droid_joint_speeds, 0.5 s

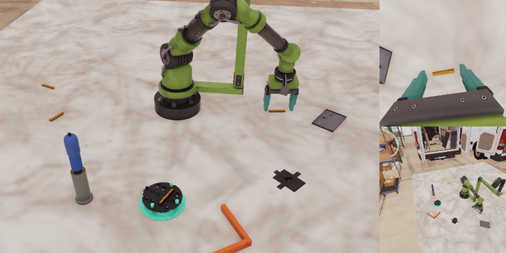R joints -40 41 58 118 -55 54 -81, -4 364 32, -10 -1 -99, 15 -99 0, 80. Camera 1184 208 787, -80 -11 -59, -13 99 0

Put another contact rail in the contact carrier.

[-0.03, 0.04, -0.05, 0.01, -0.03, -0.05, 0.05, 0.22]
